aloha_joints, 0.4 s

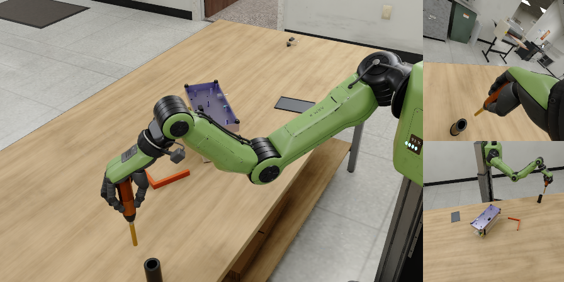R joints 56 13 83 -99 14, 684 -286 290, 6 0 -100, 93 -36 6, 19, tips 14 30 124, 24 62 125, 6 67 125, -10 43 56. Torso joints 663. Base. Camera 880 401 937, -42 -70 -58, -85 53 -4
[0.976, 0.230, 1.441, -1.734, 0.236, 0.20, 0.014, 0.030, 0.124, 0.024, 0.062, 0.125, 0.006, 0.067, 0.125, -0.010, 0.043, 0.056, 0.663, 0.000, 0.000, 0.000]

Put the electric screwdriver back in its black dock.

[0.881, 0.198, 1.573, -1.783, 0.246, 0.04, 0.016, 0.059, 0.112, 0.022, 0.052, 0.121, 0.005, 0.047, 0.116, -0.010, 0.042, 0.056, 0.663, 0.000, 0.000, 0.000]
